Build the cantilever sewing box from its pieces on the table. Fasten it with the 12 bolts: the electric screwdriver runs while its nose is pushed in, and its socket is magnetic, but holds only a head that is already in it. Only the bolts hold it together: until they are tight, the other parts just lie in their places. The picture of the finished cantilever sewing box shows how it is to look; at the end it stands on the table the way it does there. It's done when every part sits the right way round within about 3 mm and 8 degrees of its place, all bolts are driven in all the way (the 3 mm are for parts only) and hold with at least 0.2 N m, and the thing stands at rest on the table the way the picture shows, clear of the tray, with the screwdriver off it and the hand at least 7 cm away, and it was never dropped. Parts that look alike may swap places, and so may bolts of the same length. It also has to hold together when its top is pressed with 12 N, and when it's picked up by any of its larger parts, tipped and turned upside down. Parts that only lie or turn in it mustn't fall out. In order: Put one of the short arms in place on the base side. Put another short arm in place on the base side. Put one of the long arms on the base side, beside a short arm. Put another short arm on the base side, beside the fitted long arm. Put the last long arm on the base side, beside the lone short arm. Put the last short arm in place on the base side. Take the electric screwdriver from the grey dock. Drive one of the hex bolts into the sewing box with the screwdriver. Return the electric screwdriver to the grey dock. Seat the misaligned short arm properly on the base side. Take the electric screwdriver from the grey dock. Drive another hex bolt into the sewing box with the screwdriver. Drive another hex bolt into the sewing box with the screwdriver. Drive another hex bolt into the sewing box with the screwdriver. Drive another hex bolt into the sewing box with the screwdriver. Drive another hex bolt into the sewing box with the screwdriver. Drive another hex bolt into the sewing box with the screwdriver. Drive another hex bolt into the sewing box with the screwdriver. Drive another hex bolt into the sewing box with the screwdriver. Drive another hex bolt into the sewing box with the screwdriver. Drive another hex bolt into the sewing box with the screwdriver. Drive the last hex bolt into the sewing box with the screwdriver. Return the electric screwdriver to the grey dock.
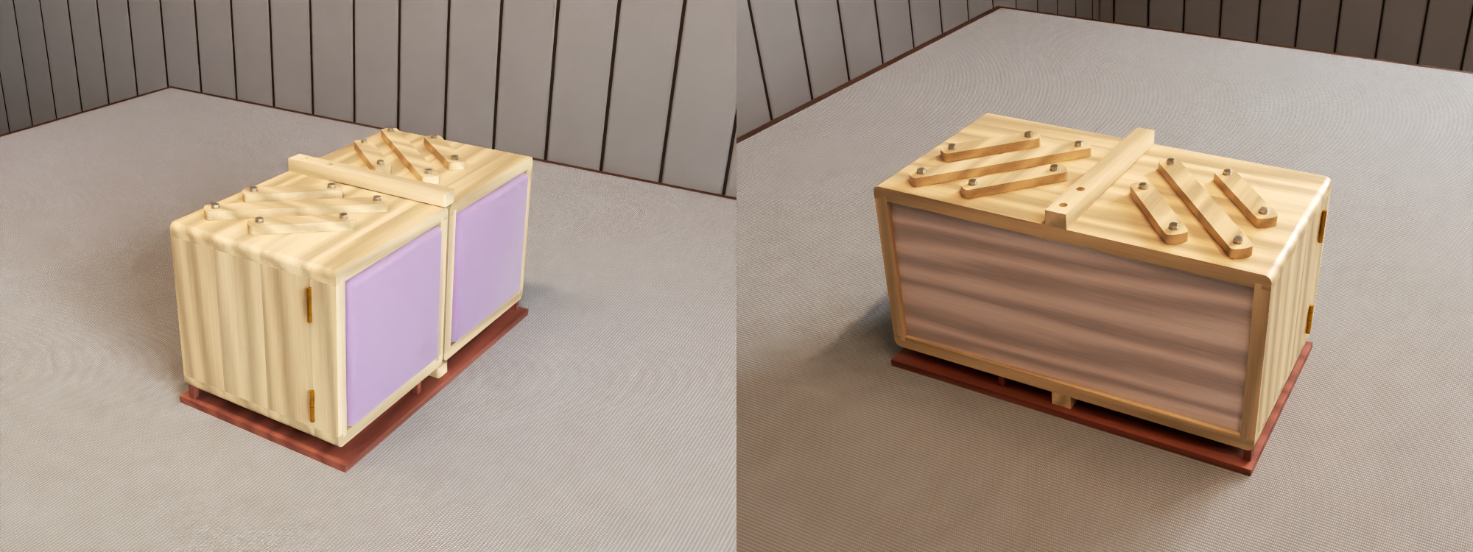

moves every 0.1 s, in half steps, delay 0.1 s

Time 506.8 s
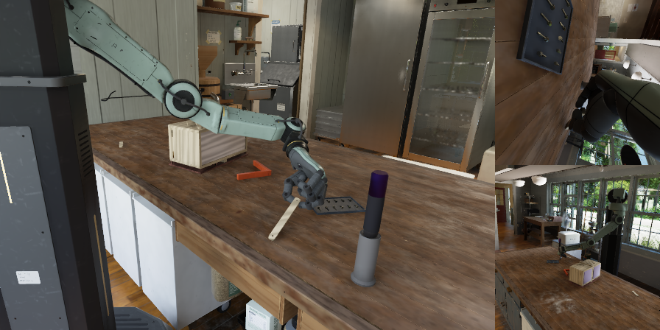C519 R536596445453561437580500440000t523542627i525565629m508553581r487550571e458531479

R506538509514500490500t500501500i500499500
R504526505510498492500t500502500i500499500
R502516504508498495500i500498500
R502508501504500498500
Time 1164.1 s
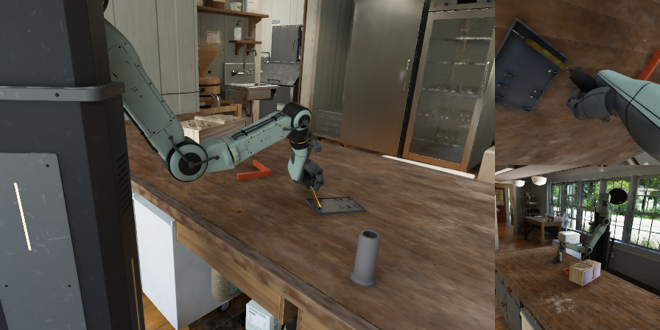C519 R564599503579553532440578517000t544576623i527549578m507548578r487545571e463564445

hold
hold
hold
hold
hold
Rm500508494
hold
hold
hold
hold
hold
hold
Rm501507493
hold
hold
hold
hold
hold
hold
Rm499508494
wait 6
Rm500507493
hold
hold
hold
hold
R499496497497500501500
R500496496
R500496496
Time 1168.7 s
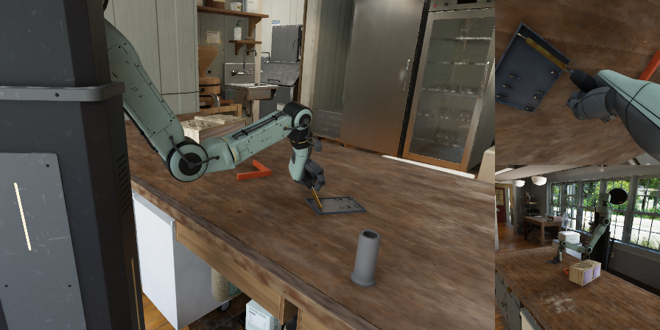C519 R565598501579553531440579517000t544576623i527549578m508548578r487545571e464564445

R497490508
R497490508m499508493
R497490508i500507492
R497490508
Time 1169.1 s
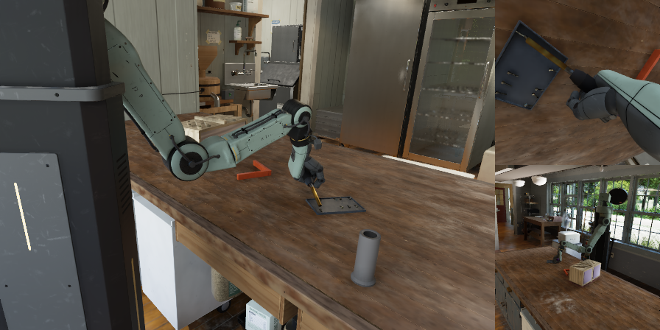C519 R564596503579553532440579516000t544576623i527549578m507548578r487545571e464563446

R499494506
hold
Ri501507492
hold
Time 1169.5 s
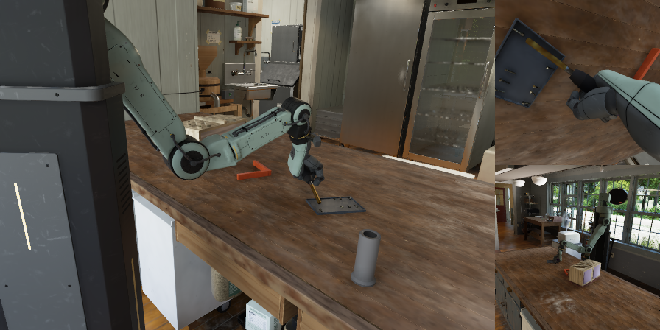C519 R564595504579553532440579516000t544576623i527549578m507548578r487545571e464563447

hold
hold
Rm500508494
hold
hold
hold
Rm501507493
hold
hold
Ri501507492
hold
hold
Rm500508494
hold
hold
hold
Rm499507493
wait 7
Rm500508494
hold
hold
hold
hold
hold
hold
Rm501507493
hold
hold
R498500499501500503500
R497502498499498506500
R498508496499496509500
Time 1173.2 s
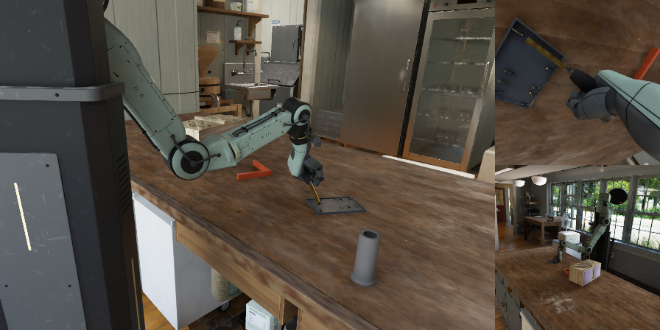C519 R564596504578554532440578516000t544576623i527549578m507548578r487545571e464563447

R497514493500496512500
R496516495498496511500m500508493
R498512499
hold
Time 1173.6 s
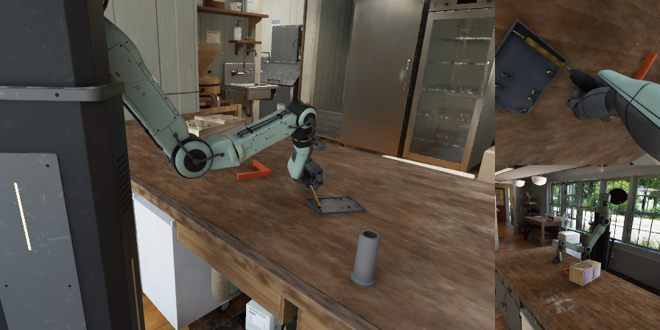C519 R563599503573559534434574514000t544576623i527549578m507548578r487545571e466562446

R498500499499500502500m499508494
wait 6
Rr500508495
Rm500507493
hold
hold
hold
Rr499507494
hold
hold
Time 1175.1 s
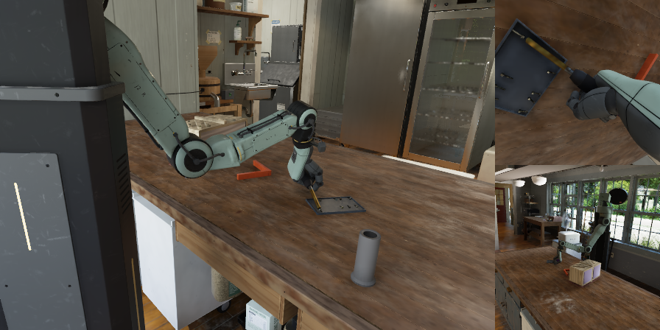C519 R563600503573559534434574514000t544576623i527549578m507548578r487545571e467562446

hold
hold
hold
hold
Rm501508493
hold
Ri502507492
hold
hold
hold
Ri501507492m499508494
Ri500507492
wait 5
Rm500507493
hold
hold
hold
hold
R488498500499492502500
R477496500499484502500
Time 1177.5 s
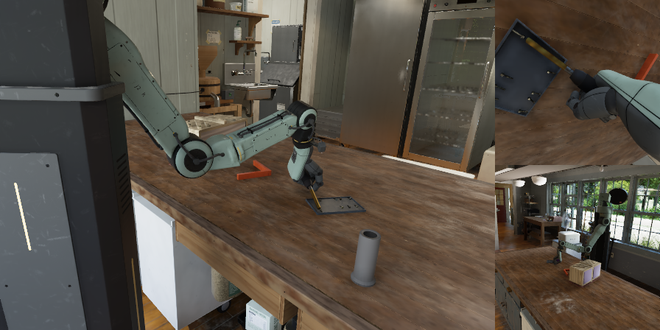C519 R563600503573559534434574513000t544576623i527549578m507548578r487545571e467562446

R478494498499486502500
hold
R499498497
R500498496
